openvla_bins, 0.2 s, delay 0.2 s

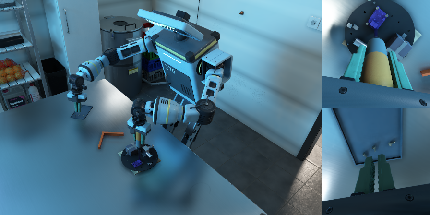R -548 18 1708, -8 91 42, 99 12 -7, 8. L -114 169 1338, -5 80 60, -86 -33 38, 34. Base. Camera 1113, 5 -80 -60

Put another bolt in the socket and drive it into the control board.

128 128 128 128 128 128 21 128 128 128 128 128 128 0 128 128 128
